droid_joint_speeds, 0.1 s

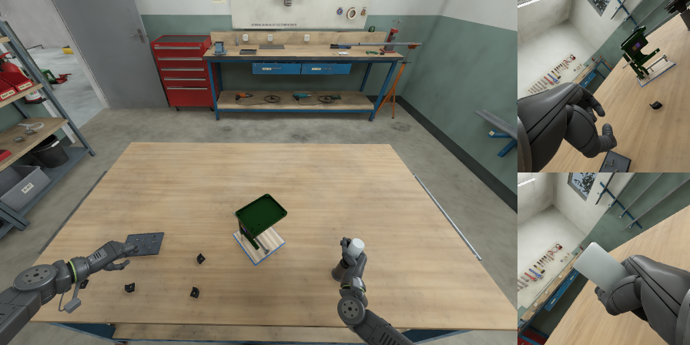R joints -10 36 -36 92 95 55 34, 458 -276 167, 94 35 -1, 35 -94 -4, 0, tips 14 43 98, 18 46 104, 4 39 101, -11 44 102, -24 69 92. L joints -25 54 6 89 127 -41 -90, 402 392 166, 32 -27 -91, -69 59 -42, 6, tips 15 -26 91, 15 -53 92, 5 -37 63, -8 -34 55, -18 -33 50. Torso joints 876. Base. Camera 133 0 791, 72 0 -69, 0 -100 0

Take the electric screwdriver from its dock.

[-0.02, 0.03, 0.02, 0.06, 0.03, -0.01, -0.04, 1.00, 0.003, 0.001, -0.010, 0.000, 0.000, 0.000, 0.000, 0.000, 0.000, 0.000, 0.000, 0.000, 0.005, -0.008, -0.010, 0.00, 0.00, 0.00, 0.00, 0.00, 0.00, 0.00, 0.92, 0.000, 0.000, 0.000, 0.000, 0.000, 0.000, 0.000, 0.000, 0.000, 0.000, 0.000, 0.000, 0.000, 0.000, 0.000, 0.000, 0.000, 0.000, 0.00]
